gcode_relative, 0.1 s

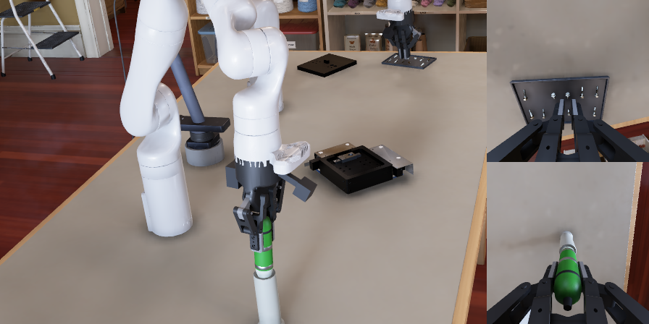R 392 -607 193, -5 -5 -100, -16 -98 6, 31. L 387 740 39, 4 12 -99, -94 35 0, 9. Camera 810 -1582 851, -36 82 -44, 93 35 -12

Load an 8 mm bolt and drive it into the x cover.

T1 G91 G1 X0.0 Y0.0 Z0.0 A0.0 B0.0 C0.0 S0.4
T2 G91 G1 X0.5 Y0.1 Z-2.3 A0.0 B0.0 C0.0 S9.7
